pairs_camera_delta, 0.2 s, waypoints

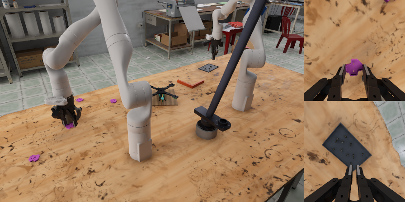R 480 -347 1703, 0 86 52, 1 -52 86, 8. L -381 98 1014, 0 85 52, -99 -6 10, 41. Camera 1433, 0 -86 -52

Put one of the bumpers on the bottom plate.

R: position x=+0 y=+0 z=+0 rotation rx=-0.3 ry=+0.4 rz=+0.3 grip=+1 | L: position x=+20 y=-92 z=-51 rotation rx=-0.2 ry=+0.5 rz=+0.0 grip=-10
